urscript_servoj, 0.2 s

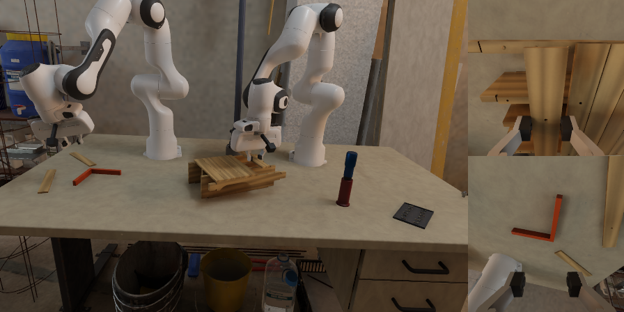R joints 5 9 -40 135 4 60 -41, 407 -612 164, -32 18 -93, 2 -98 -20, 46. L joints 50 5 -9 148 3 27 -114, 397 66 133, 0 -1 -100, 45 -89 1, 31. Camera 1473 -35 515, -94 2 -33, 0 100 5
servoj([0.0832, 0.1525, -0.6977, 2.3533, 0.0621, 1.0496, -0.7179]) # right
rq_move(107) # right
servoj([0.8696, 0.0795, -0.1487, 2.5866, 0.0444, 0.4633, -1.9870]) # left
rq_move(158) # left

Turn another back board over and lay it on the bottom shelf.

servoj([0.0139, 0.2074, -0.7067, 2.4030, 0.0730, 0.8331, -0.8991]) # right
servoj([0.8693, 0.0795, -0.1490, 2.5884, 0.0446, 0.4619, -1.9874]) # left
rq_move(254) # left
